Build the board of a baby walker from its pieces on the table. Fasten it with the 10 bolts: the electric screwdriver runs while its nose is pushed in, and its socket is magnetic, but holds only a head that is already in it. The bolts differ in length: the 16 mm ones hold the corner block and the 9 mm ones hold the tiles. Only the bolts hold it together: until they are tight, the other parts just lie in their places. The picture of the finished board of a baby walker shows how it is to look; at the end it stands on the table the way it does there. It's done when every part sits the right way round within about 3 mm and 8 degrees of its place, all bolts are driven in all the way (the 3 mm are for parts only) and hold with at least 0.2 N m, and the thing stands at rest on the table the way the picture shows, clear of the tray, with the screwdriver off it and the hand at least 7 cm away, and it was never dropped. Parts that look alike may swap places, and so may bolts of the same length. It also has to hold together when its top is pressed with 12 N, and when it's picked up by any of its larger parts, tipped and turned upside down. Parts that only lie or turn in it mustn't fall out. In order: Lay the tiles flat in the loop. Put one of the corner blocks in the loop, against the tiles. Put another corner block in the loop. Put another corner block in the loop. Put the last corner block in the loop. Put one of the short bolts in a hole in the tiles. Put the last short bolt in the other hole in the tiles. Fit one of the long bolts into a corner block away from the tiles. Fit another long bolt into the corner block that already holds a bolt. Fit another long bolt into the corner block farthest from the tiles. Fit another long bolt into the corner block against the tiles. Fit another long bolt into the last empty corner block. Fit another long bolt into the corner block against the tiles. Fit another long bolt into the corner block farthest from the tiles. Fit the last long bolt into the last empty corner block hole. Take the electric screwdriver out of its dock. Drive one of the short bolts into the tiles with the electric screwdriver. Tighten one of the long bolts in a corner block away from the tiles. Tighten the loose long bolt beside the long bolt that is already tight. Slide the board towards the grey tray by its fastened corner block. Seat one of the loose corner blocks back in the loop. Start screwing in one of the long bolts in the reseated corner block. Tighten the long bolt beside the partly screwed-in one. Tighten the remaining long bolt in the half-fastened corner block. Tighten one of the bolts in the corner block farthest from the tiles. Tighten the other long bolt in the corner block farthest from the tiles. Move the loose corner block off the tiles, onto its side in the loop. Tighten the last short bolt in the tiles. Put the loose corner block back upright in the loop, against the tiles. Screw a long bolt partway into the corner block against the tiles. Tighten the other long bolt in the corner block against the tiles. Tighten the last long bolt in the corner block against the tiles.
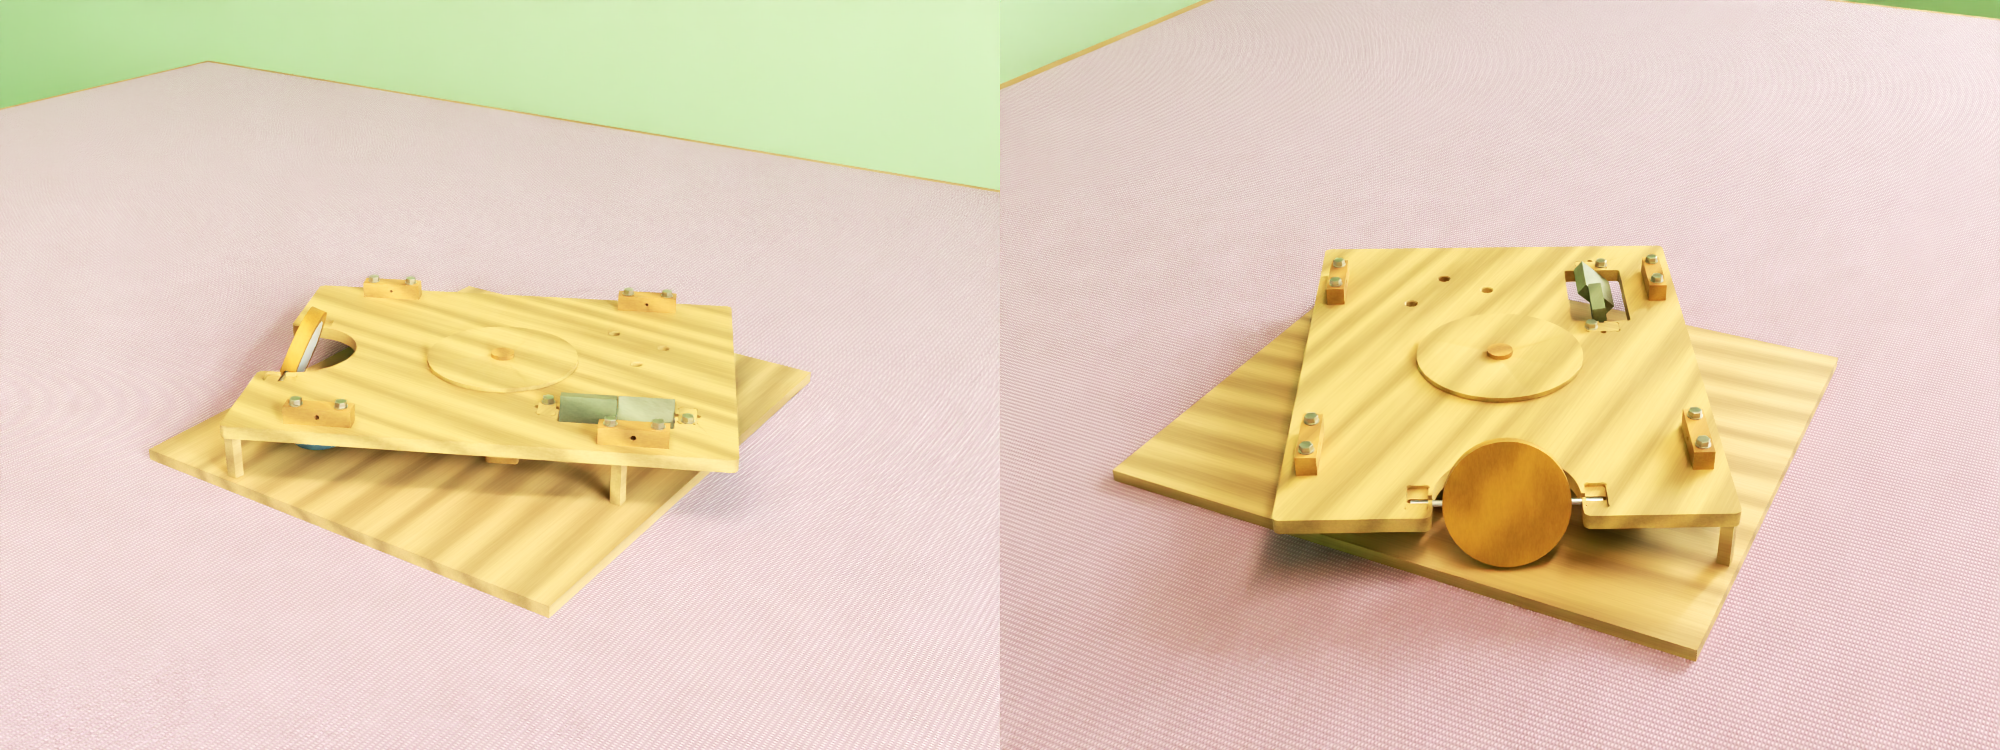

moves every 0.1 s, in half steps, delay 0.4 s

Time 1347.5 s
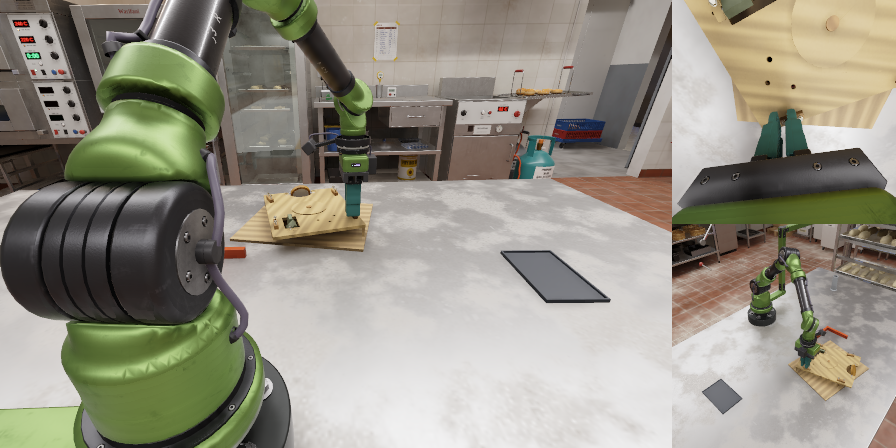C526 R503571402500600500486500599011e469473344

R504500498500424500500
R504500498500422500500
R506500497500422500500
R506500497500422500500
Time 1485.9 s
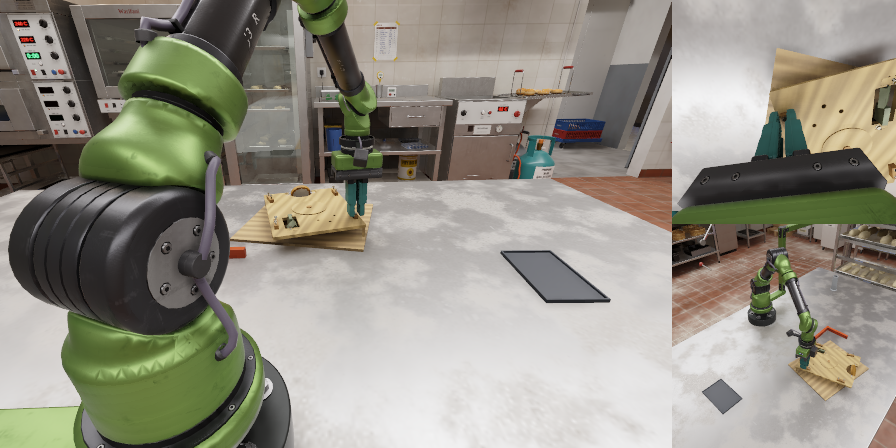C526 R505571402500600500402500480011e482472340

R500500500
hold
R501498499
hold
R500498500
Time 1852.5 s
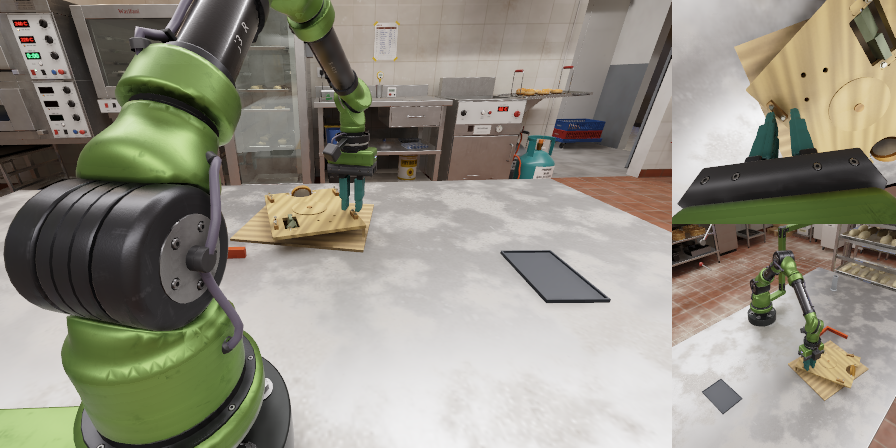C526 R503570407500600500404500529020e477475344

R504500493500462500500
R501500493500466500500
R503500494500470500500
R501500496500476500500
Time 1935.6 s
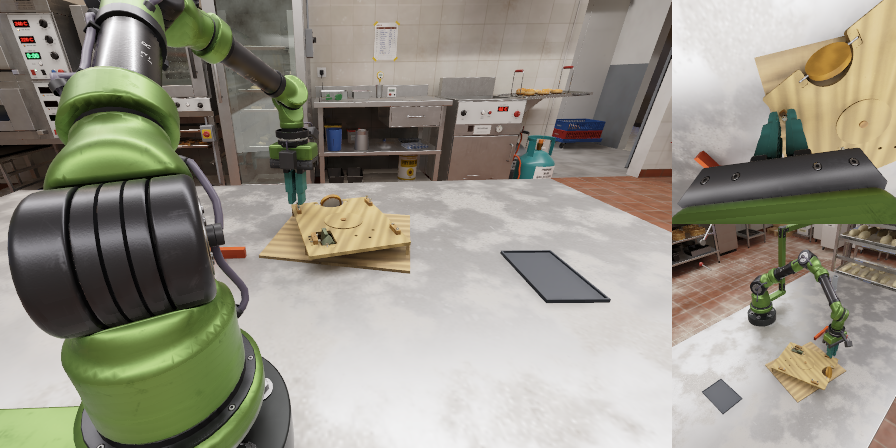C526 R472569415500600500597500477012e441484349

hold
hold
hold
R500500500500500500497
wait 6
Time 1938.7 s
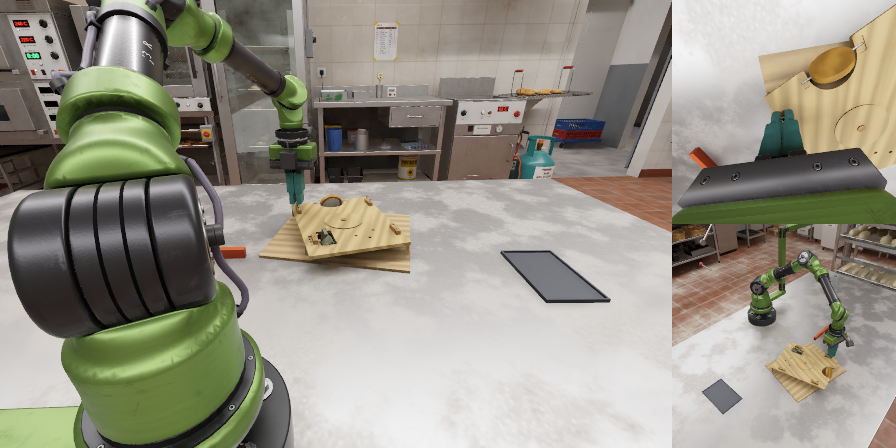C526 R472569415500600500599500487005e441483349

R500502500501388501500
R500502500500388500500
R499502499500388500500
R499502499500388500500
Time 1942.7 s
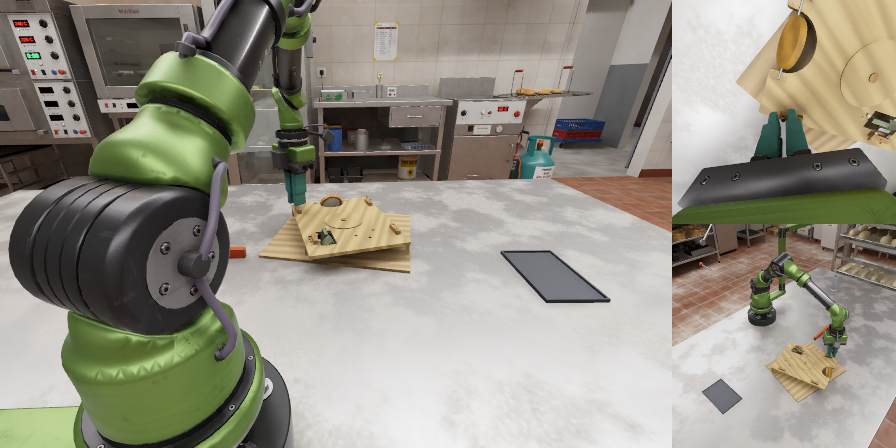C526 R471569415500600499569500428012e481478346

R500498500
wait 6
R500500500500500500497
hold
R500500500500500500508
hold
R500500500500500500497
hold
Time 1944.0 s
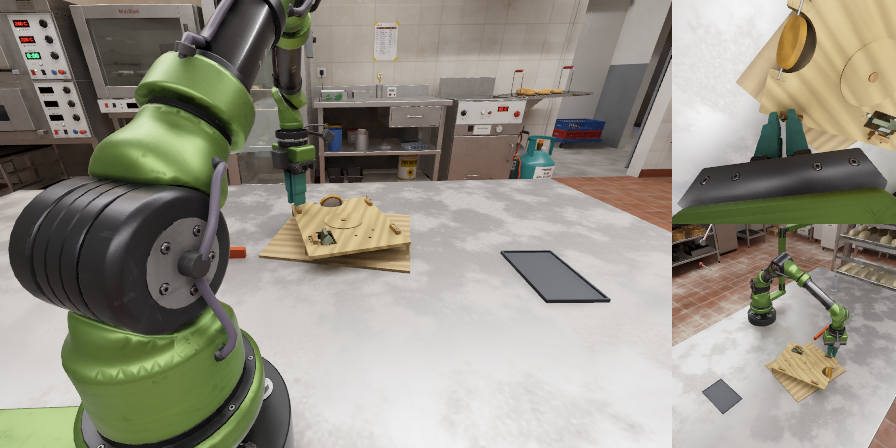C526 R472569415500600499569500428012e481478346

hold
hold
hold
hold
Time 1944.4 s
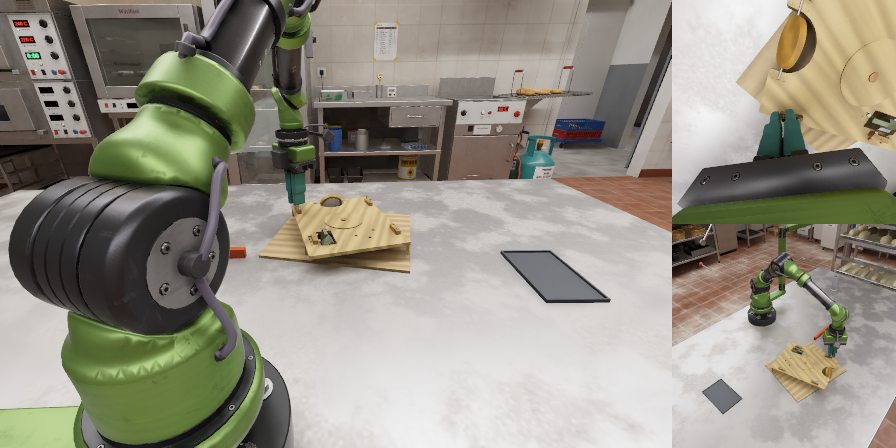C526 R472569415500600499569500428009e481478346

R500500500500500500508
hold
hold
hold
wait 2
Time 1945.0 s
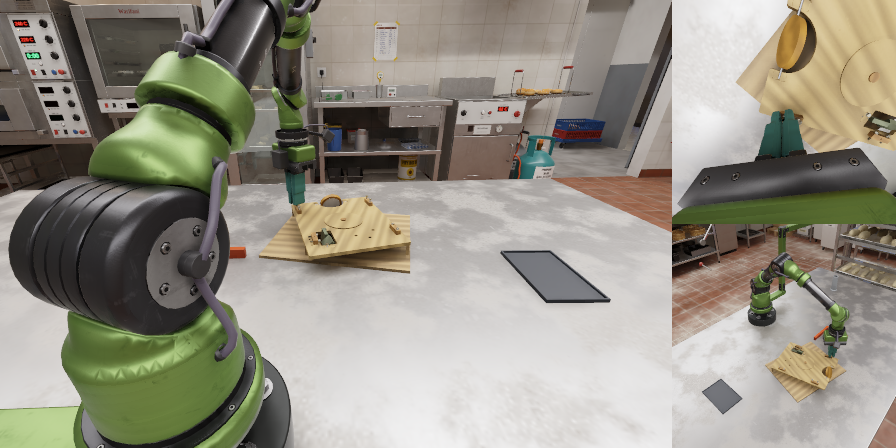C526 R472569415500600499569500428005e481478346

hold
hold
hold
hold
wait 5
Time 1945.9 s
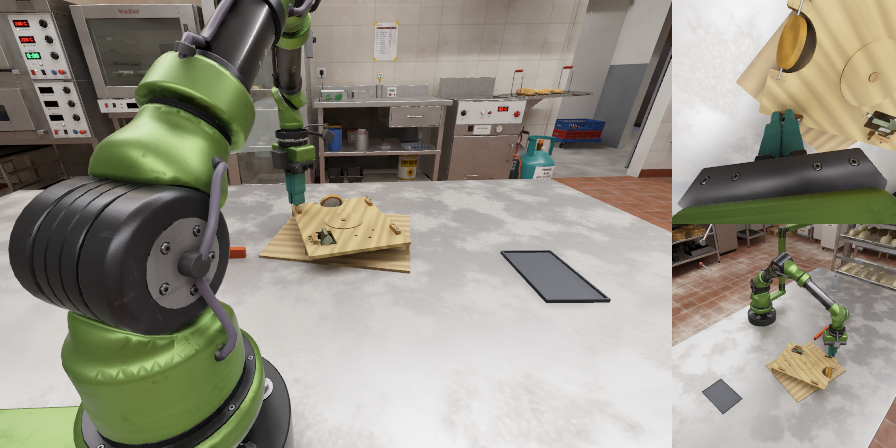C526 R472569415500600499569500428006e481478346

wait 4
R500502500
hold
R500504500500518500500
R500504500500542500500
R500502500500570500500
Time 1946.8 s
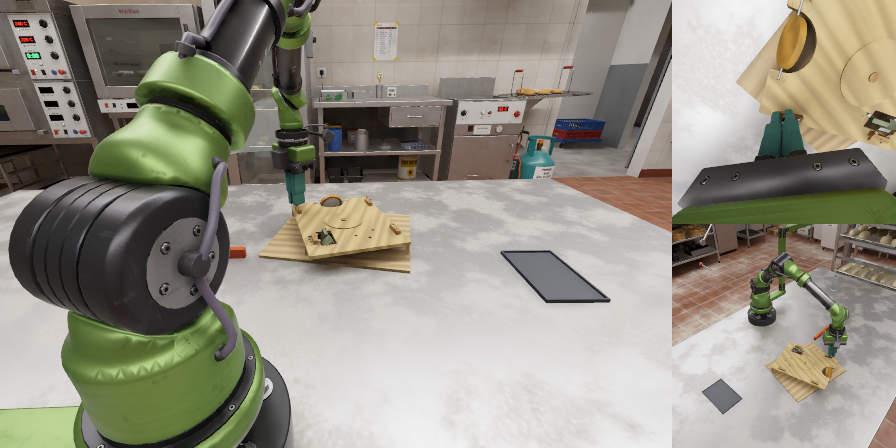C526 R472569415500600499569500428006e481478346

R500502500500596500500
R500502500500608500500
R500502500499610499500
R500502500499612499500
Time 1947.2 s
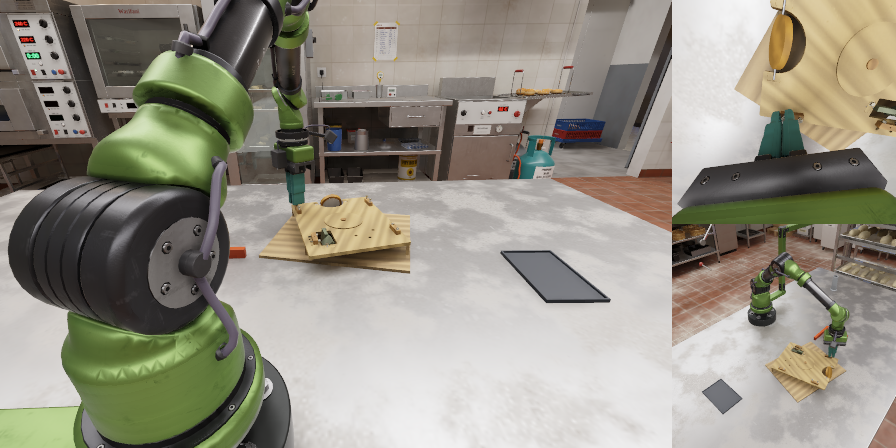C526 R471569415500600500553500415006e480478346

R500502500500612500500
R500502500500610500500
R500502500500610500500
R500502500500612500500
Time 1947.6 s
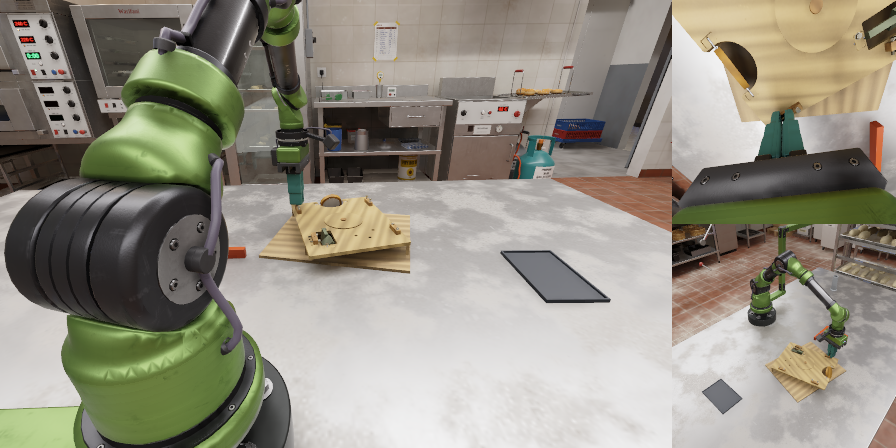C526 R472569415500600499477499403006e476477346

R500500500500612500500
R500500500500610500500
R499500499500610500500
R500500500500612500500
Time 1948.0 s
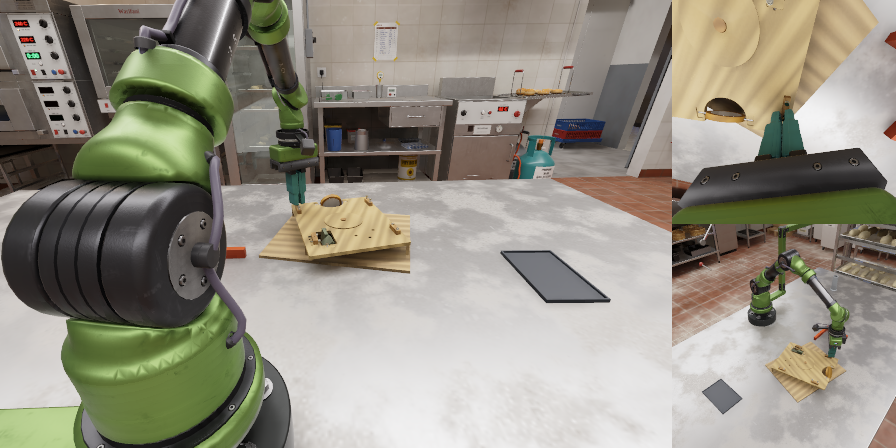C526 R472569415500600500414499450006e471476347

R500500500500612500500
R500502500500610500500
R497502500500610500500
R497502500500610500500
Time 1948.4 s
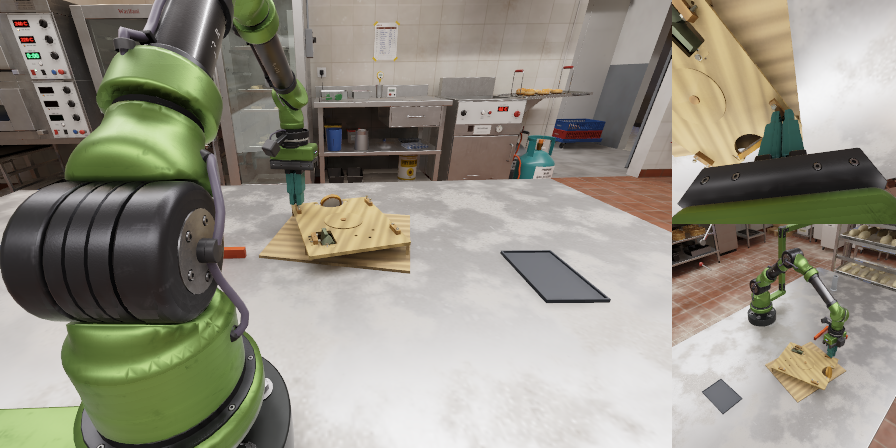C526 R472569415500600500404500529006e465476347

R497500500500610500500
R499502499500612500500
R499502499500612500500
R499502499499610501500
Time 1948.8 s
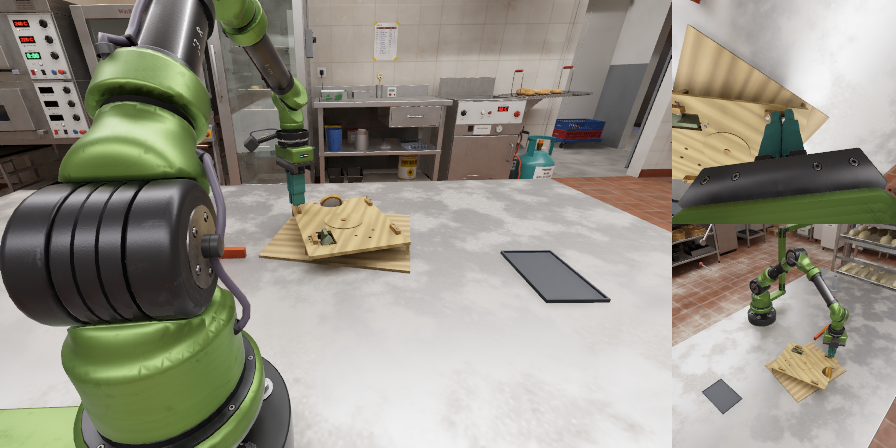C526 R472569415500600500456500590006e459476347

R497500500500610500500
R499500499500610500500
R500500500500610500500
R501500501500612500500
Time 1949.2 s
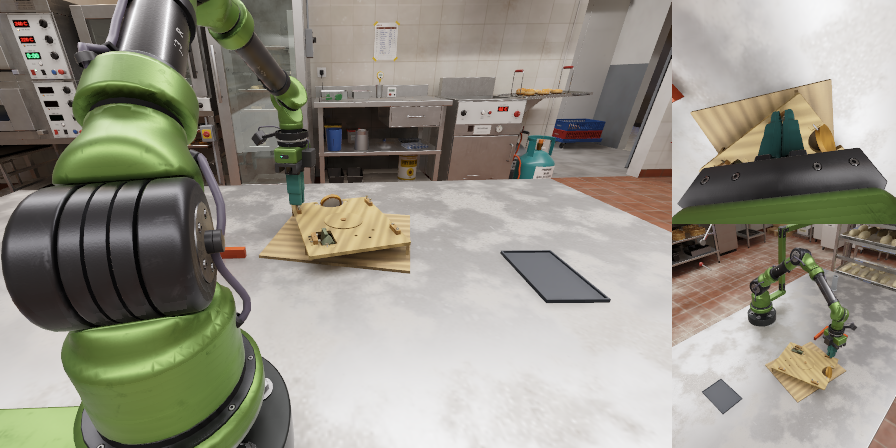C526 R472569415500600500535500594006e453478348

R501502501500612500507
R501502499500610500500
R501502499500608500500
R500502500499592499500
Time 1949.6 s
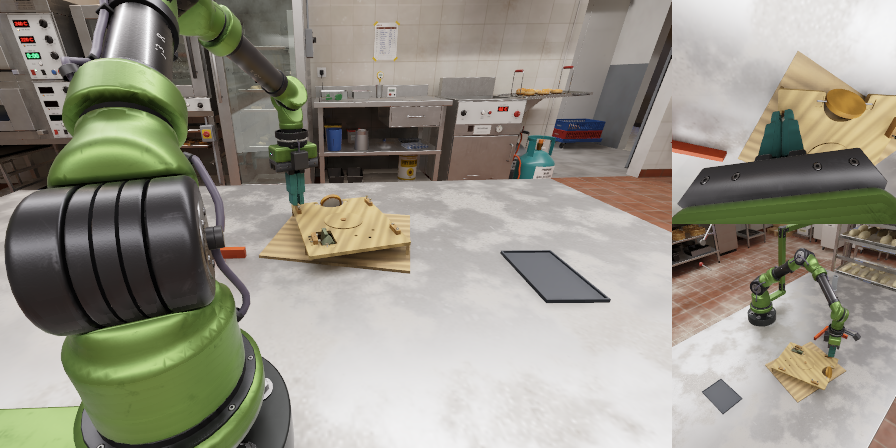C526 R471569415500600500592500539005e446480348

R500500500499570499500
R500500500500540500500
hold
R500500500500502500500
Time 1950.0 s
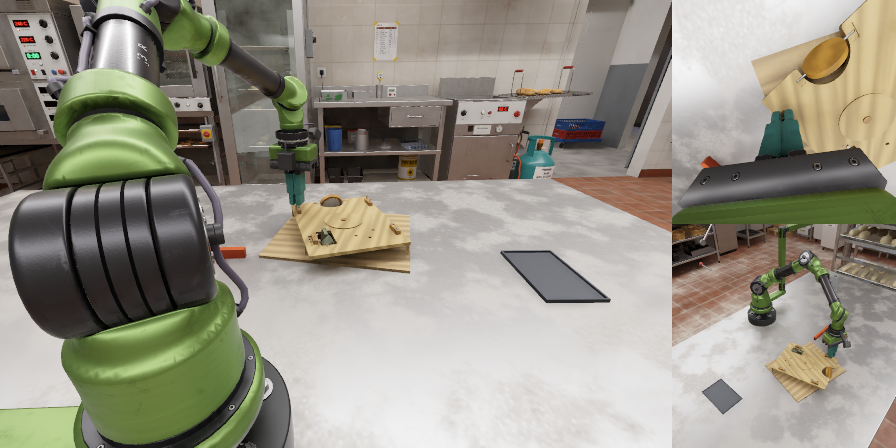C526 R472569415500600501592500461005e440485349

hold
hold
R500500500500500500514
R500500500500500500504
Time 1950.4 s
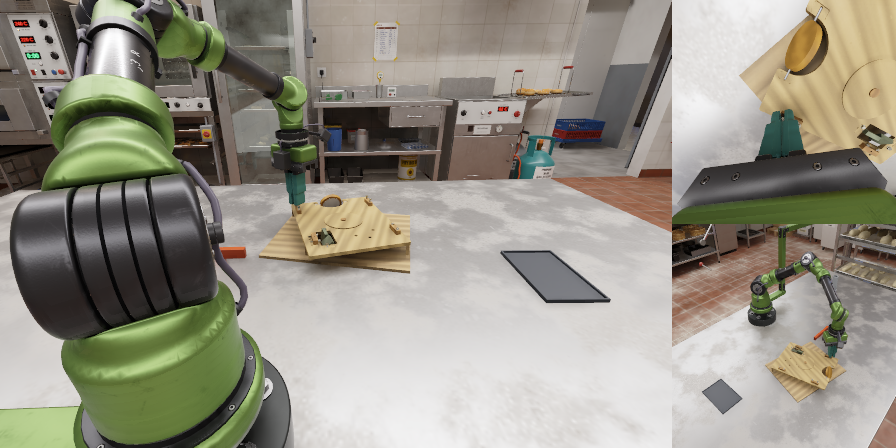C526 R472569415500600500580500439005e437487350

hold
hold
R501500499500500500497
R501500499500500500497
R500500500
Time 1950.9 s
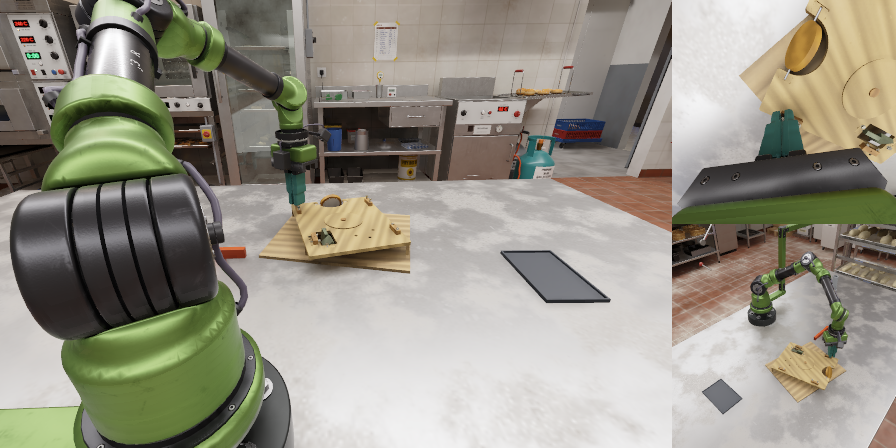C526 R472569415501600500579500439005e437487350

hold
hold
hold
hold
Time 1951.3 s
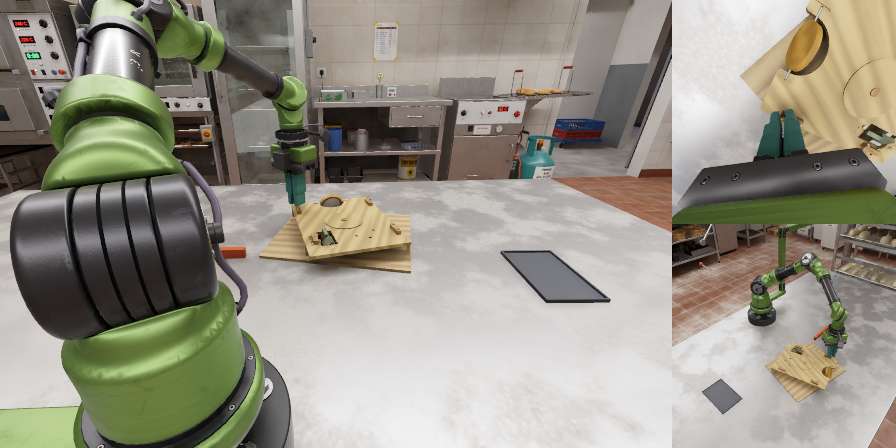C526 R472569415500600500579500439008e437487350

hold
hold
hold
hold
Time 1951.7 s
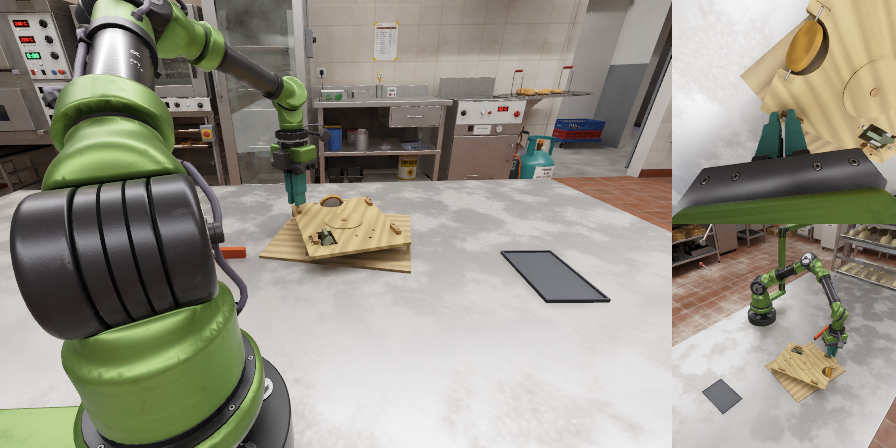C526 R472569415500600500580500439010e437487350

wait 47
R500496500
R499490501500498500504
R500482500499488501500
R503476497497478500500
R503474494496464502497
R502478491496450502500
R504484490496440502500
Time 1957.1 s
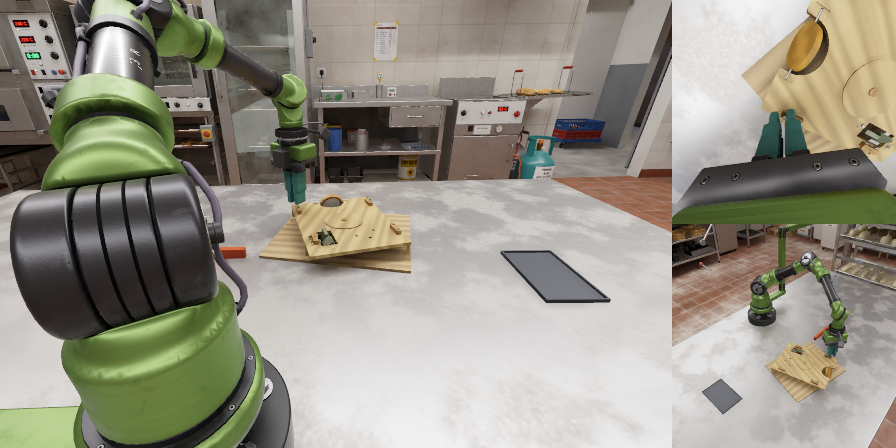C526 R471568415500600500580500441010e437487350

R504488490494436503507
R505490491496436504500
R504492490496436504500
R504494490496434504500
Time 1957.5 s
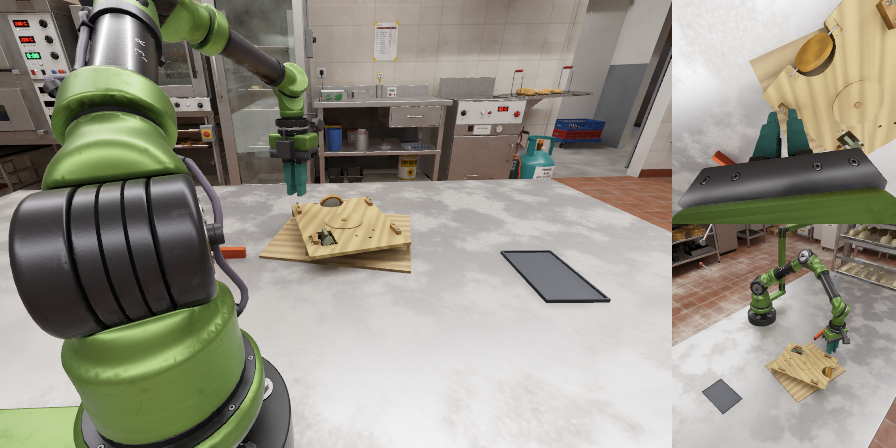C526 R472563414500600497595499467014e440483349

R502494491495434506500
R502494491496436507500
R502496491497436506500
R501500490497436506500
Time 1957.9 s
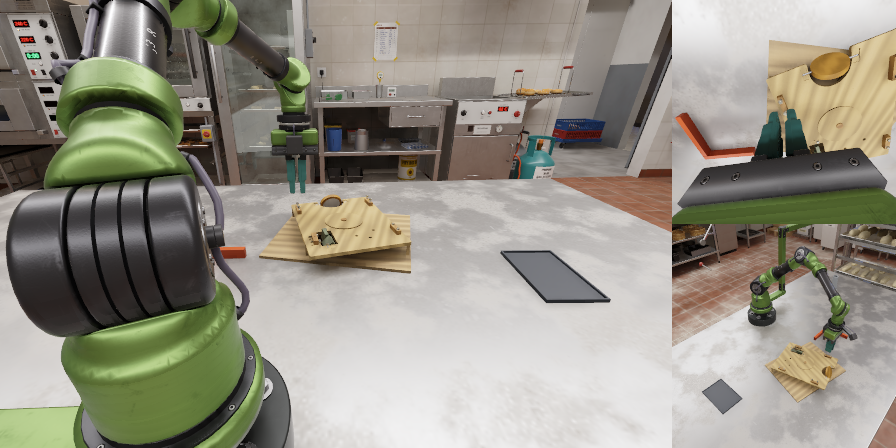C526 R473561412499600494599502515011e445479347

R500498492498436509500
R500496494498438509500
R500496497499438507500
R501498496499438507500
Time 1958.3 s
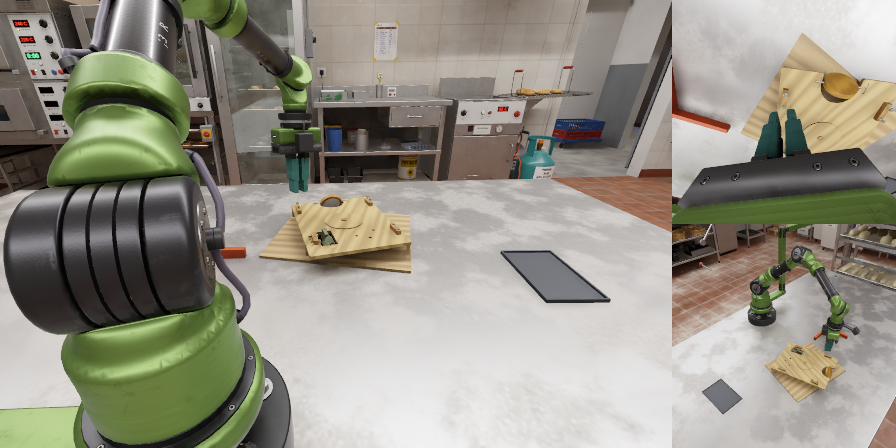C526 R474560410499600491581506559011e449477346

R501498496499436507500
R501498496498436509500
R501498499499438510500
R500498497500438508500
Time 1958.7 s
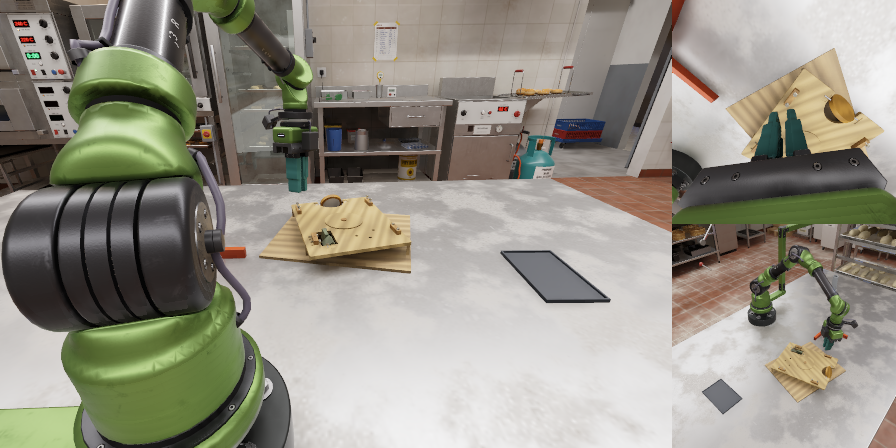C526 R474560409498599489545511588011e453475346

R498498496500438508500
R497500497500436508500
R499500499500436508500
R499500499500438508500
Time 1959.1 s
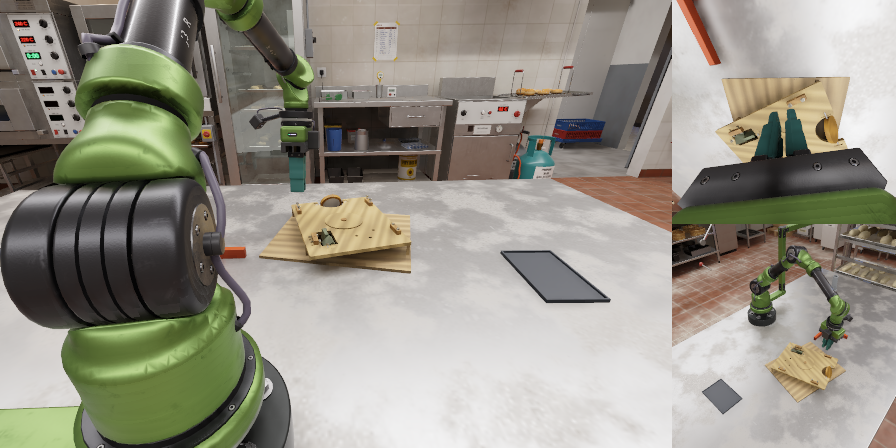C526 R474559408498599487500513599011e457475345

R500500497499438510500
R499500499502436510500
R500500500502436510500
R500500500502436510500
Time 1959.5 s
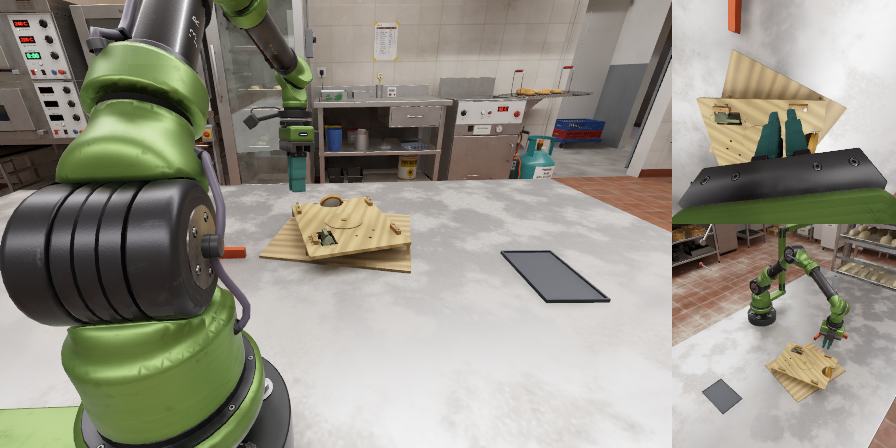C526 R473559408498599486454512588011e460474345

R499500501500438508500
R499502501502438507500
R499502501503436508500
R499502501502436510500
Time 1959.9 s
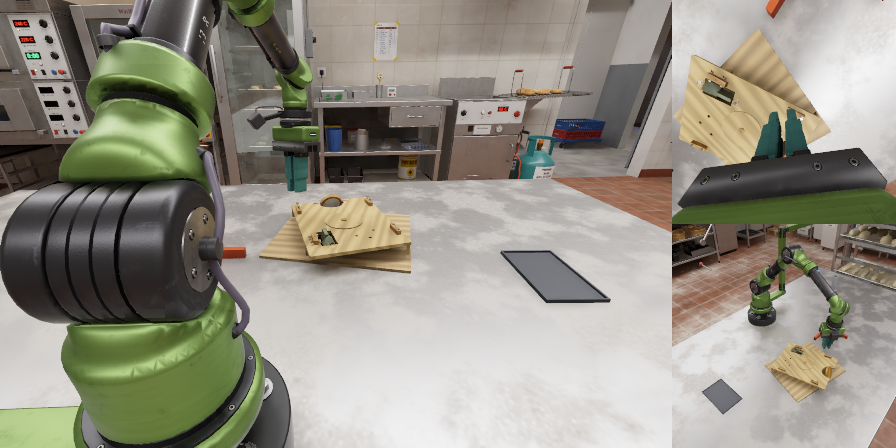C526 R473559407498599486422507562011e463473344

R497502503503436508500
R497502503503436508500
R497502503503436508500
R499502504503436508500
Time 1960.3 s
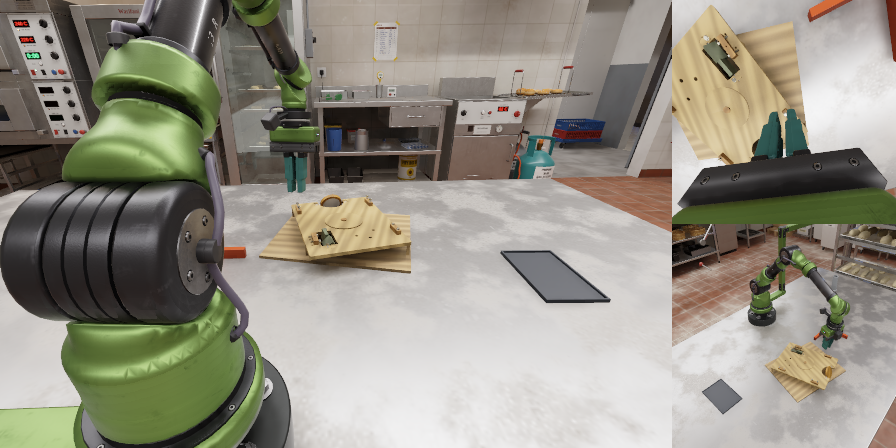C526 R473559408498599486401500514011e466473344

R497502503505436507500
R497502503503436506500
R496502504503436506500
R496504504505436507500
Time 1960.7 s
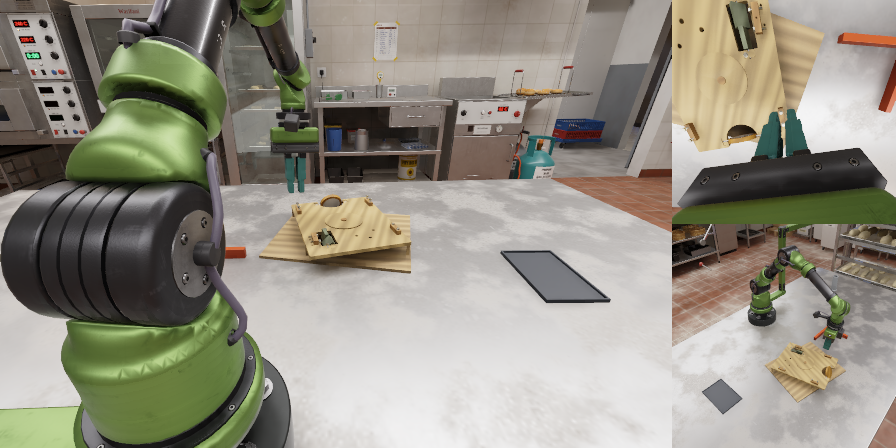C526 R472560408498599487406494468011e468473344

R497504506505436507500
R496504507503436506500
R498506509504436504500
R498506509506436505500
